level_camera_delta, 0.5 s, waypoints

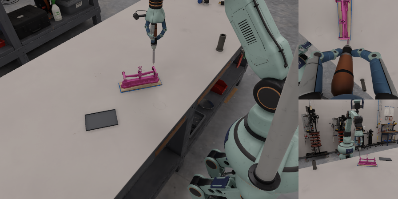R 21 584 964, -3 100 -6, 25 6 97, 22, tips 0 -25 144, 15 8 142, -14 7 142. Base. Camera 836, 0 73 69, 100 1 0

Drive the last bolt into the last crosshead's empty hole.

R500510499500500501485t500529483i481484485m519483485 B500500500
